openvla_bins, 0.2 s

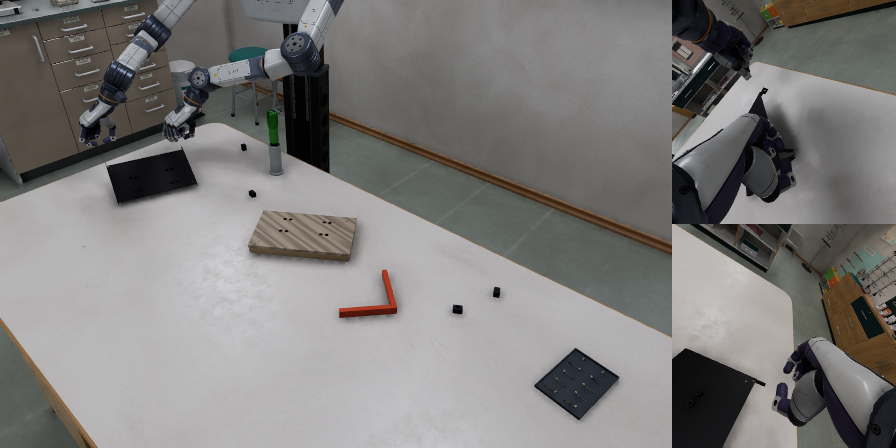R -719 -241 1574, 1 81 59, -89 28 -37, 7, tips 18 31 106, 18 63 108, 6 44 74, -10 40 66, -22 39 59. L -508 -271 1687, 1 80 59, 89 -28 37, 7, tips 18 -31 106, 18 -63 108, 6 -44 74, -10 -40 66, -21 -39 59. Base. Camera 856, 0 -81 -59

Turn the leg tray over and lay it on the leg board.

129 144 138 128 128 128 18 128 128 128 128 128 128 128 128 128 128 128 128 128 128 128 128 128 128 128 128 128 18 128 128 128 128 128 128 128 128 128 128 128 128 128 128 128 128 128 128
